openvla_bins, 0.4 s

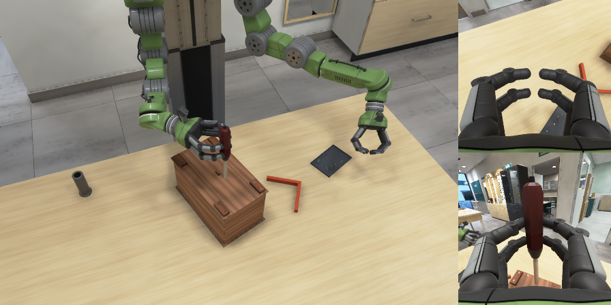R -15 -19 1076, 85 36 -38, -52 67 -53, 23, tips 18 -20 145, 18 19 145, -18 19 145, -18 -20 145. L 482 8 1348, -12 99 0, -99 -12 11, 11, tips 18 14 130, 18 -13 130, -18 -13 130, -18 14 131. Base. Camera 1988, 0 -65 -76

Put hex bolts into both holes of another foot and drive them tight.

65 144 103 128 138 139 16 128 128 128 128 128 128 128 128 128 128 128 128 96 143 190 184 150 135 22 128 128 128 128 128 128 128 128 128 128 128 128 128 128 128
